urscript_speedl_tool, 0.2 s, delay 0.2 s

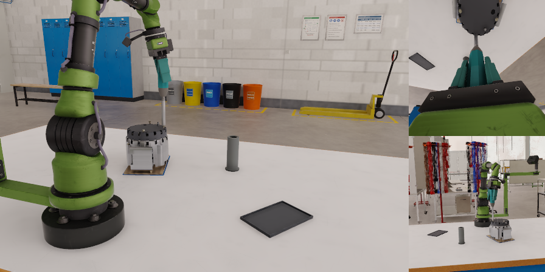R -127 84 1025, 20 98 6, -34 2 94, 36. Camera 383, 0 26 97, 100 -1 0

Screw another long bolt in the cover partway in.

speedl(in_tool([0.002, -0.001, 0.010, 0.00, 0.00, 0.00]), a=5)
rq_move(254)
